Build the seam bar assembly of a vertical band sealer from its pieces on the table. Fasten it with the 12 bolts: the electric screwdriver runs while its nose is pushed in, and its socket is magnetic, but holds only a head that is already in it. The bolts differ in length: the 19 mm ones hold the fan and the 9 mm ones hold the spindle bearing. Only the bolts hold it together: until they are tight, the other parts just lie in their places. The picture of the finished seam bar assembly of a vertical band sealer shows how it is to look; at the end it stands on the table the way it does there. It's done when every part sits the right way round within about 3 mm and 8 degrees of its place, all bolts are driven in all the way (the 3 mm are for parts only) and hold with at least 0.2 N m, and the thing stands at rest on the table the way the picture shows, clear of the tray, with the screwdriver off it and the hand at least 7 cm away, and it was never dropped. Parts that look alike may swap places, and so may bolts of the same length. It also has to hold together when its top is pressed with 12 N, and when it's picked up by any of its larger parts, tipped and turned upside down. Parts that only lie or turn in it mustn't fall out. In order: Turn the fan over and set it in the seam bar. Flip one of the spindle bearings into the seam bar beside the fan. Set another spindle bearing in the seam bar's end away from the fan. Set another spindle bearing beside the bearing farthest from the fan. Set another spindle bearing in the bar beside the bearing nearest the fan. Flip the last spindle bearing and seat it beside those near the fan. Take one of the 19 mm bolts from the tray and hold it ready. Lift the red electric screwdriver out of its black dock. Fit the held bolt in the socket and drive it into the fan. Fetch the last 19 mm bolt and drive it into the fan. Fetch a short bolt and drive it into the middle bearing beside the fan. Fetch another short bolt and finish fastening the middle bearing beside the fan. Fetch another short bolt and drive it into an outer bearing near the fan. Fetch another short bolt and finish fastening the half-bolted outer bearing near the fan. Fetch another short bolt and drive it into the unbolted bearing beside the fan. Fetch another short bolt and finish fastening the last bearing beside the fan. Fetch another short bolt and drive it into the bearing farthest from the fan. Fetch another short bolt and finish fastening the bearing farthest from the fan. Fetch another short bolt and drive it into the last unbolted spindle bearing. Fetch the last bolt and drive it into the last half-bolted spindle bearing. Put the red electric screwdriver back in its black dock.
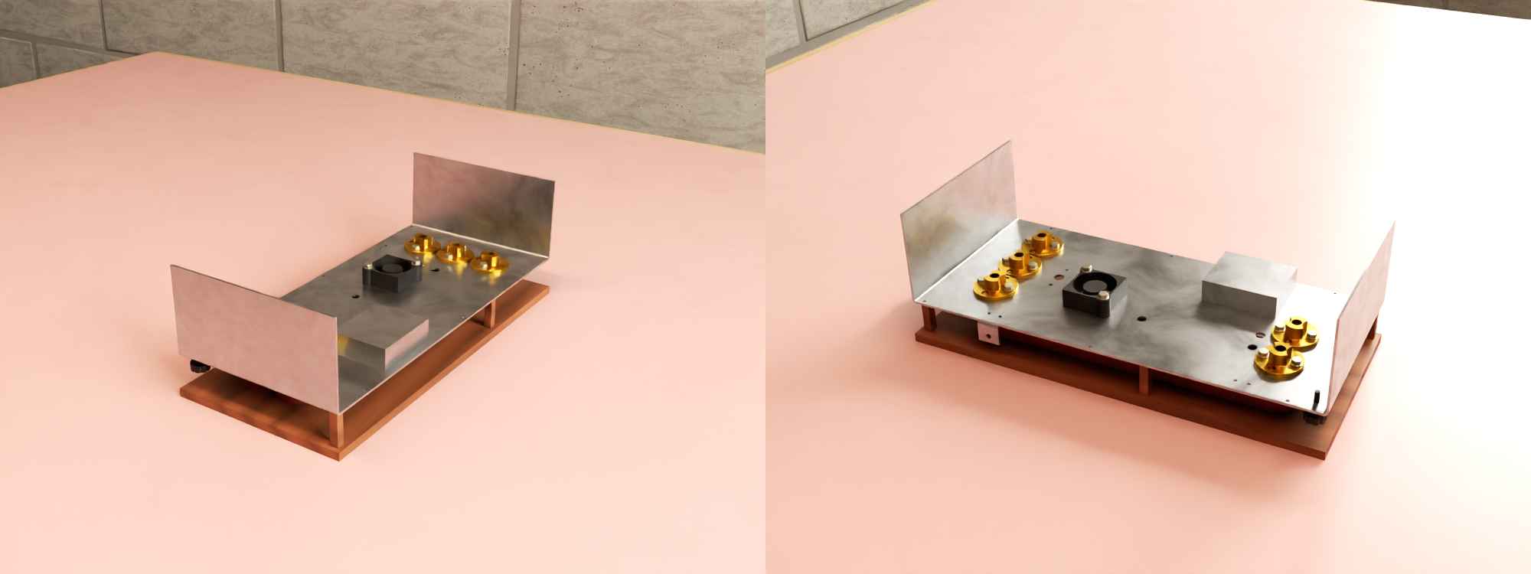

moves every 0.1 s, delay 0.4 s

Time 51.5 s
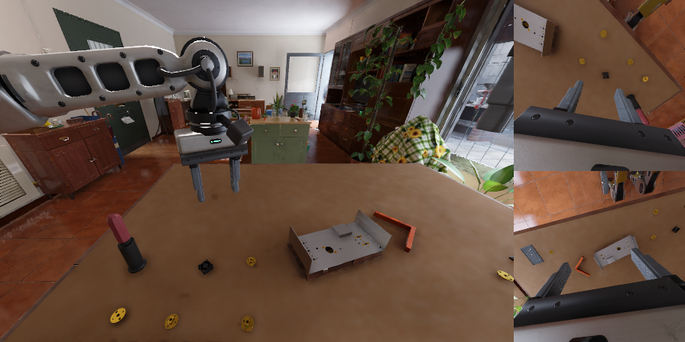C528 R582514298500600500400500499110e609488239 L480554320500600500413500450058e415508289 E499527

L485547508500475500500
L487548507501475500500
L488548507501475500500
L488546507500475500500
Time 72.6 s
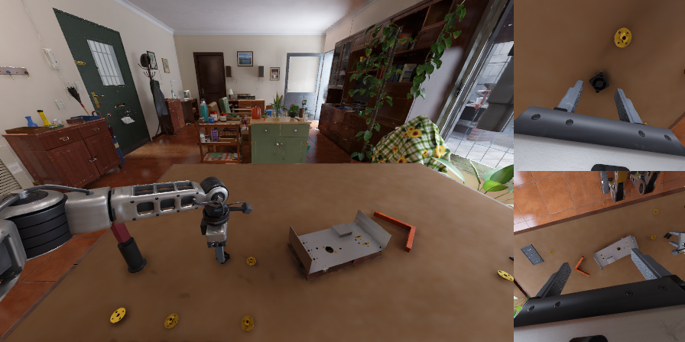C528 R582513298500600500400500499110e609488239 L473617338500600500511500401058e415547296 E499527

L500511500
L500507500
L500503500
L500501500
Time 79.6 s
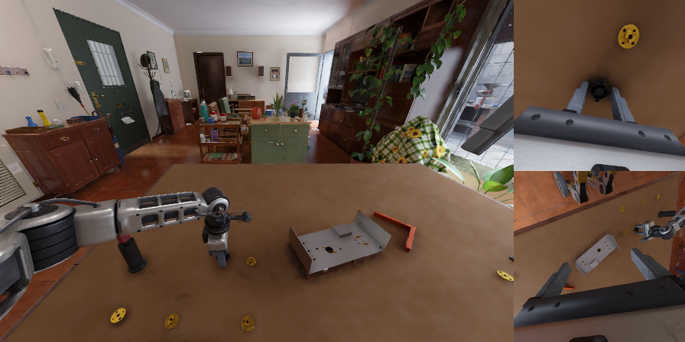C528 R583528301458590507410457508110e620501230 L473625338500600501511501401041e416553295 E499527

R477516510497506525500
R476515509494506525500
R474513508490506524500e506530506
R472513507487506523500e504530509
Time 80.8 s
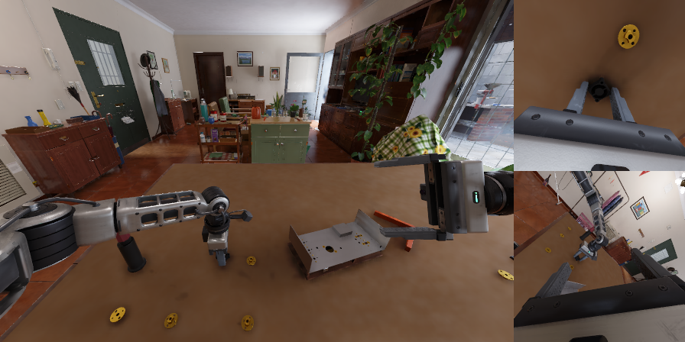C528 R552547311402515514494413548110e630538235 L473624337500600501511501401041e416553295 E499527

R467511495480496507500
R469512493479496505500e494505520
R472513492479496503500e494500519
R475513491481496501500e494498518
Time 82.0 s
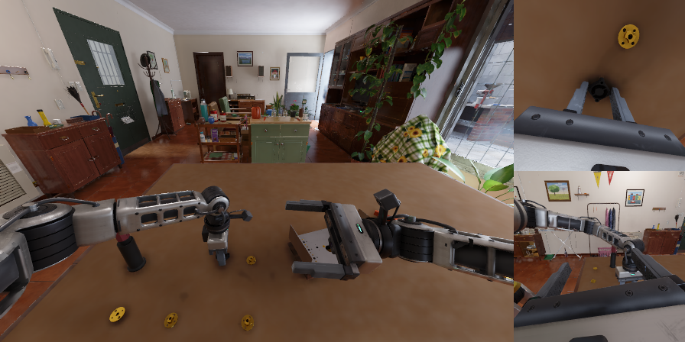C528 R514565309400494503505481598110e623550263 L474627342500600500509500400041e416556300 E499527

R497505497496499498500
R498501498
hold
R500500500
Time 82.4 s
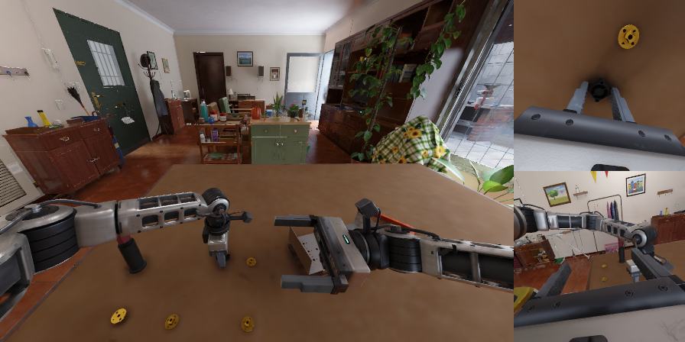C528 R508567301400497500500497600110e621546264 L473625338500600501511501401041e416554295 E499527

hold
hold
hold
hold
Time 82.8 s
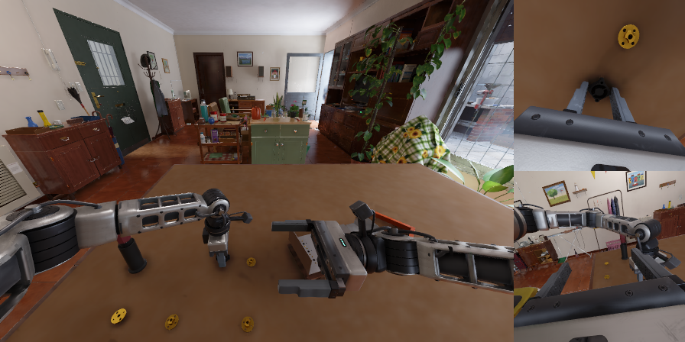C528 R508569301400498499499500600110e620547264 L473625338500600501511501401041e416554295 E499527

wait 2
R500500500500500500460
R501499500499500500460 L500498500
R503500500499500500460 L501494499500499500500
R504508500500500500484 L503488497500497497500
R504517500e500504501 L506483494499493492500
R502523499 L510478489498487486500
R499525499 L514475484496482480500
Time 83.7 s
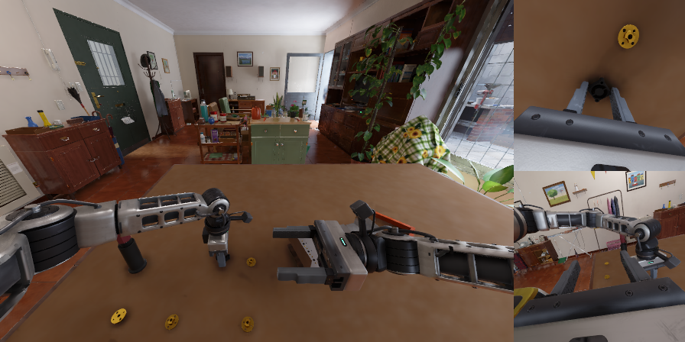C528 R508569301400498499499501600064e620546264 L473625337500600501511501401041e416554295 E499527

R495519499 L516474479493477474500
R494512500 L516476476490474470500
R495505500500501500500 L517475474487473469500
L517473474484474469500e469510468
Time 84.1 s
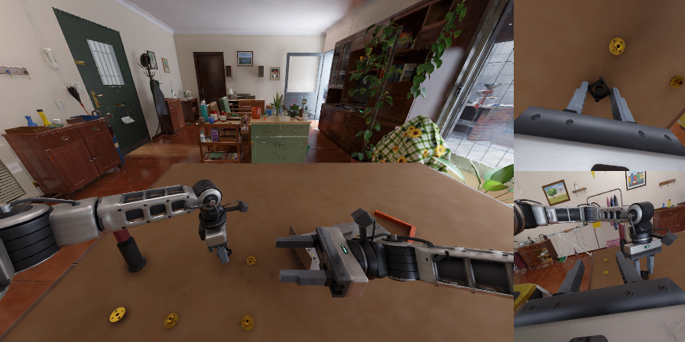C528 R509575300400498499499501600057e620547264 L476615334515599500525496403041e411552293 E499527

L518471475481477468500
L517471476479480468500
L516472475477482468500
L515472475475485468500
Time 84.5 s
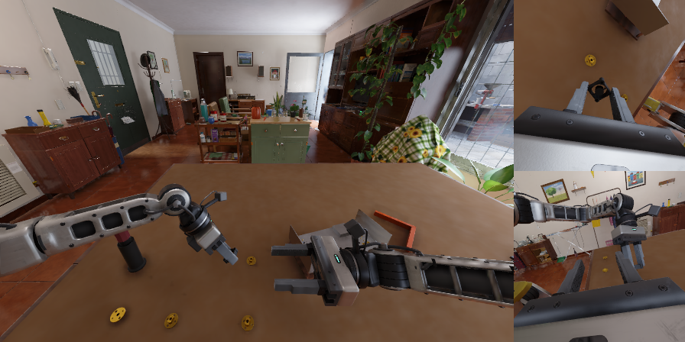C528 R507579300400498500500501600057e618551266 L483604323556583499551465422041e396556282 E499527

L516472475474488469500
L517473476474491470500
L518477480477495474500
L518482485483497480500
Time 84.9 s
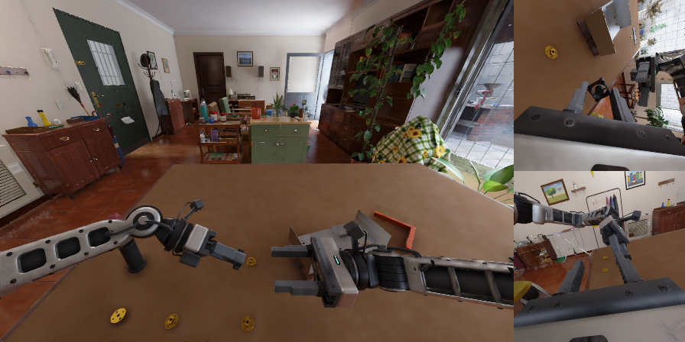C528 R507580300400498500500501600057e618551266 L490592313588548500543421456041e387562269 E499527

L515488490489498487500
L511493493494500493500
L506497497
L502500499
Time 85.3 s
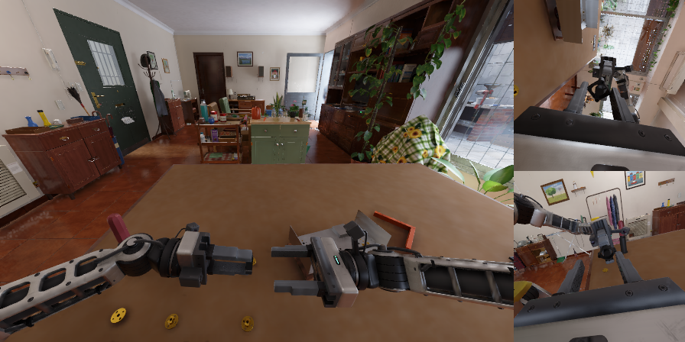C528 R507580300400498500500501600057e618551267 L497582303600509500509401492041e385572259 E499527

L500501499500500500500
hold
L500500500
hold
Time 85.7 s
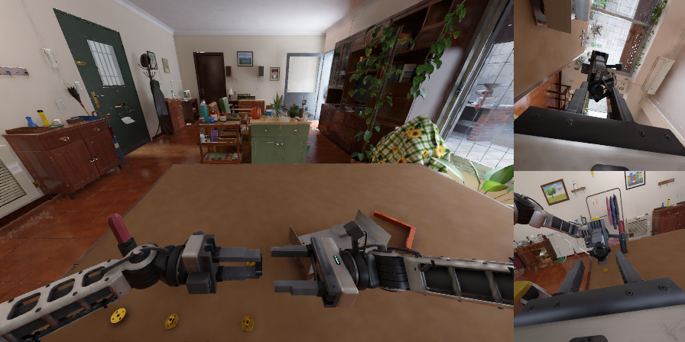C528 R507580300400498500500501600057e618551266 L501579301600500501500400500041e388577258 E499527

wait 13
R498499501
R495498501500499499500
R492498501
R490498501
R489498501
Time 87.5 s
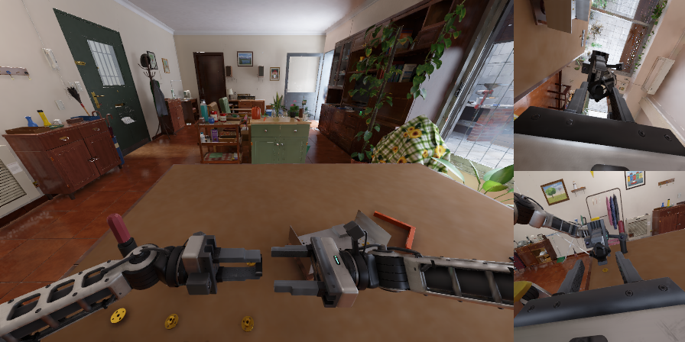C528 R507580300400498500500501600057e618551266 L501579301600500501500400500041e388577258 E499527

R490499500500500499500
R491500500
R493499500
R496500500
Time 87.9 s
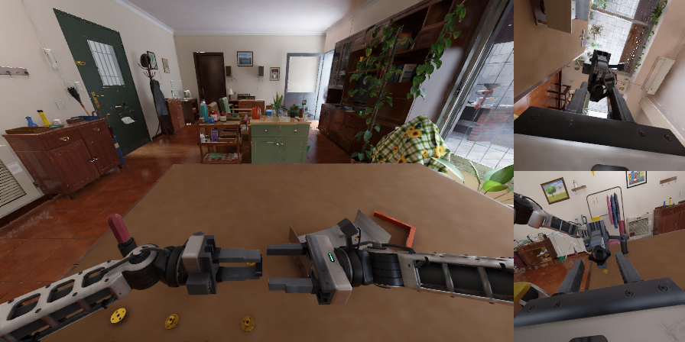C528 R504579301400499499499501600057e617551269 L501579301600500501500400500041e388577258 E499527

R498500500
R499500500
R500500500500500500482
R500500500
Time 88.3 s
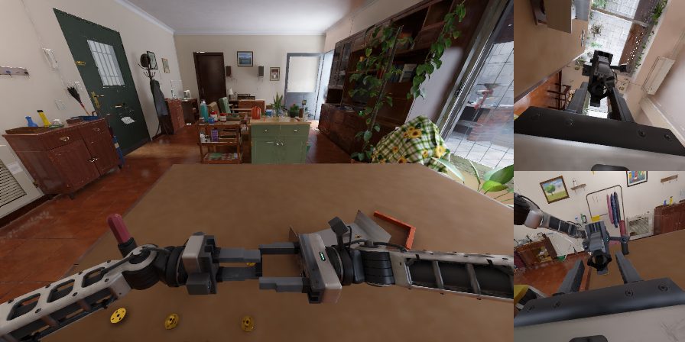C528 R500579301400500499499501600057e615552271 L501579301600500501500400500041e388577258 E499527

hold
R500500500500500500494
hold
hold
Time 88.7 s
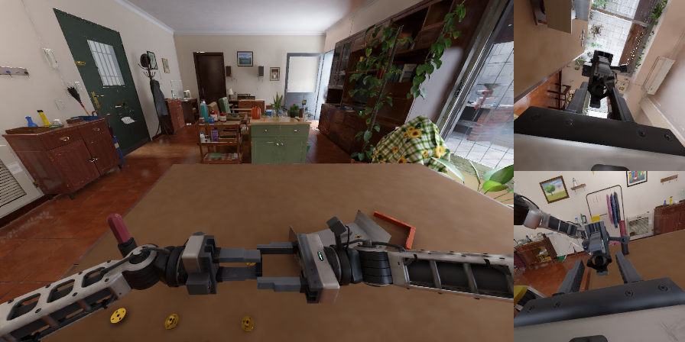C528 R500579301400500499499501600051e615553272 L501579301600500501500400500041e388577258 E499527

hold
hold
hold
Re502538479
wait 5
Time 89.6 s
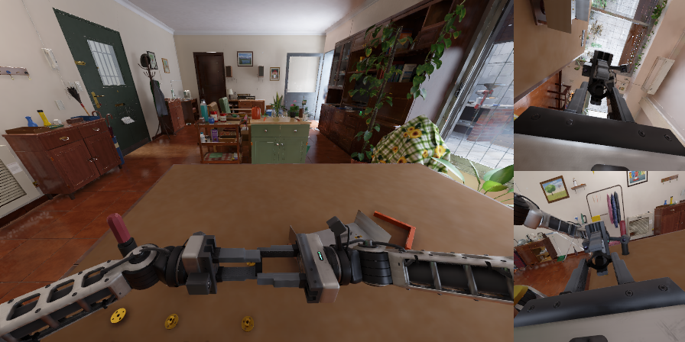C528 R499579301400500498498501600042e615556270 L501579301600500501500400500041e388577258 E499527

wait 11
L500500500500500500516
hold
hold
hold
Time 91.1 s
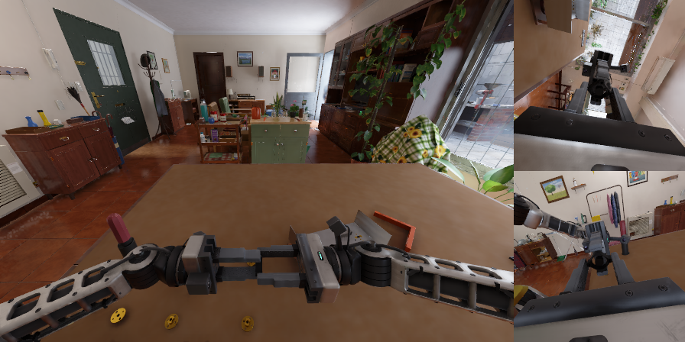C528 R500579301400500499499501600042e615562266 L501579301600500501500400500041e388577258 E499527

hold
R501500500 L498500500
R504500501 L496500500
R510500501 L490501500501500501500
R516500502502500498500 L482502500501500502489
R523501506505499493500 L472506499503500507500
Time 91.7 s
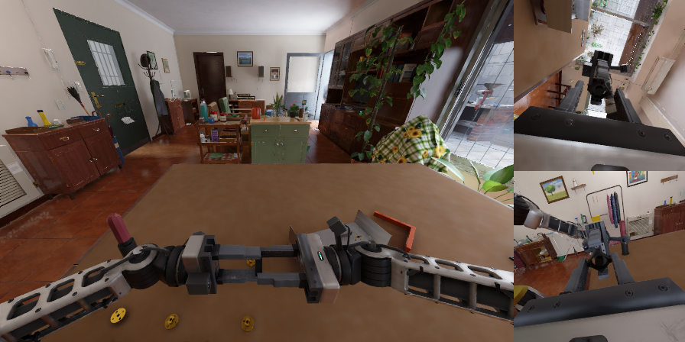C528 R500579301400500499499501600042e615562266 L501579301600500501500400500057e388577258 E499527

R530503511509498487500 L464510497506501513500
R534505518514496479500 L457516497510502520500
R536507524519494472500 L452522498513504527500
R537507528521492467500 L449526499514506532500
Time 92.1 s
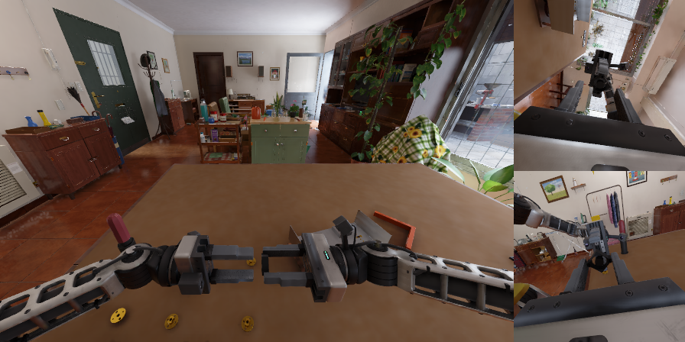C528 R504579301400501499499499600042e617560264 L497579301600501501501400499054e385575255 E499527

R539508530521490465500 L447527499514507534500
R538508531520487464500e491471518 L446528499513509534500
R536508531519484464500 L446528500512511534500e495484493
R535510531516481464500e481476528 L444527501511513534500
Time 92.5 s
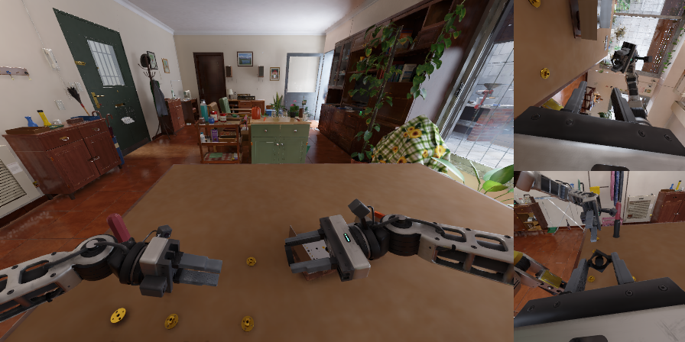C528 R518581309405530497490480598042e621548262 L479586300595530500529406485046e376560249 E499527

R536513530513479464500 L442526501509514535500
R534516528511478465500 L441525501508515534500
R532525526508479467500 L443527499506515533500
R527532522505482473500e475495524 L451525499503513529500
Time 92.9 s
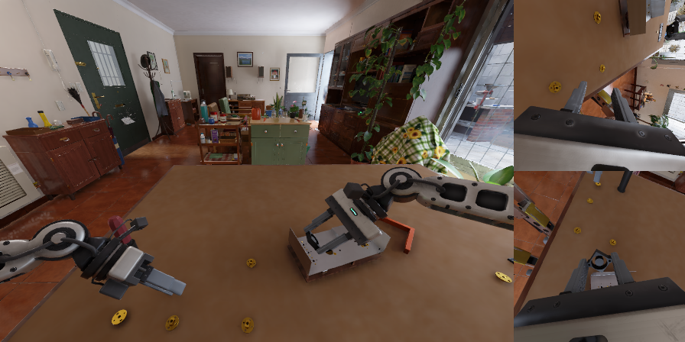C528 R536587323433574497457465583042e620539270 L458601300569572500567436462046e375552244 E499527

R520539517503485480500 L463523499502511523500
R512541510501490488500 L476519500501508516500
R505539504500495494500 L486514500500505509500
R502530501 L494508500500502504500
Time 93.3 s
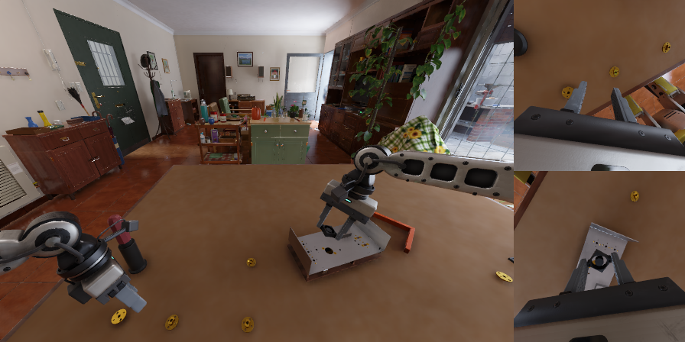C528 R550593334479598498422485560042e608530281 L430610300526597500578479441046e372548243 E499527

R501520500
R500511499 L501501499
hold
L500500500
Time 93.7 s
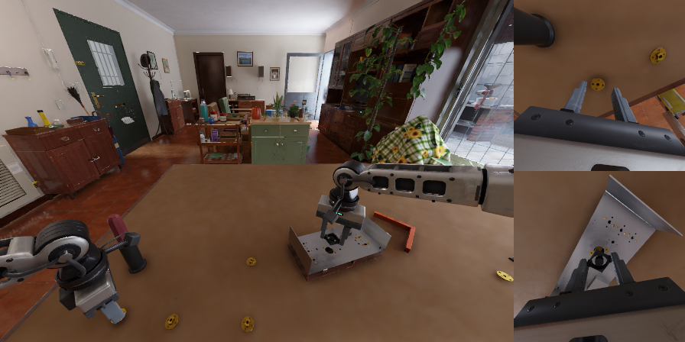C528 R556608339500600499412501548042e601533287 L418617299501600500573499432046e372550244 E499527

R500500500
hold
hold
hold
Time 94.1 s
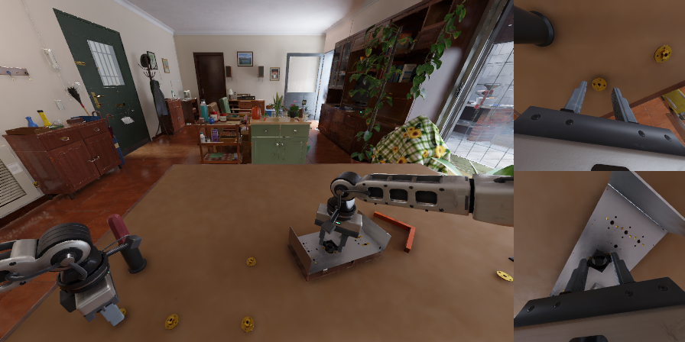C528 R556614339500600499412501547042e601536288 L418618299500600500573500431046e372550245 E499527

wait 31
R500501500 L500502500
R501503501 L500504500
R501505501 L500507499500501500500
R501506501 L499510499
R500506500 L499511499
R500504500 L500511499
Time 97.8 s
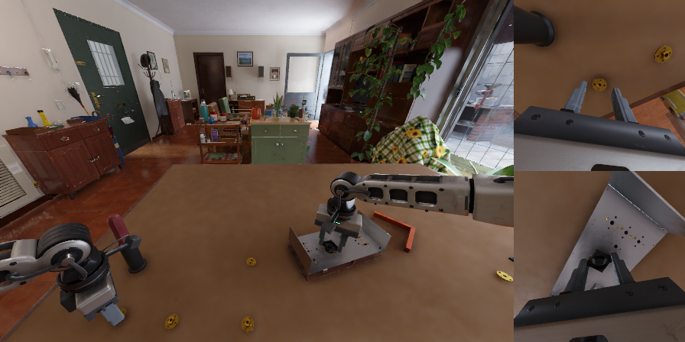C528 R556614339500600499412501547042e601536288 L418619299500600500573500432046e372550245 E499527

R500503500 L500509500
R500503500 L500506500
R500503500 L500503500
R500502500
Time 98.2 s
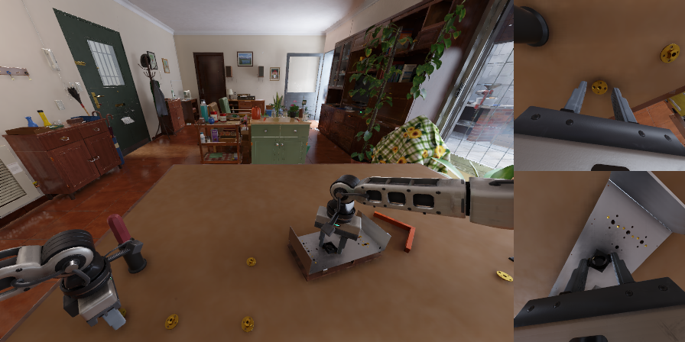C528 R557617340500600499412501547042e600537288 L418623299500600500572500431046e373551245 E499527

R500502500
R500501500500500500514 L500500500500500500460
R500501500500500500512 L500500500500500500460
L500500500500500500470
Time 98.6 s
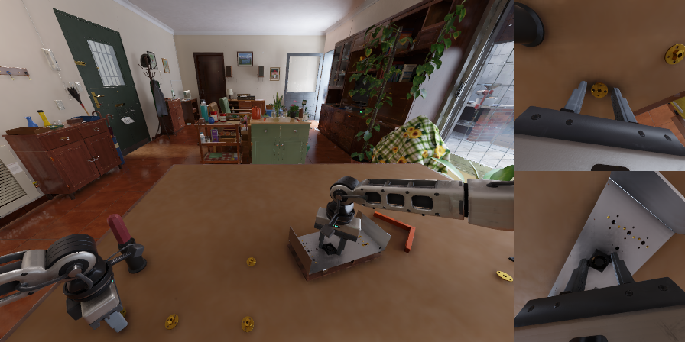C528 R557618340500600499412501547042e600538288 L418625299500600500572500431046e373552245 E499527

hold
hold
hold
hold
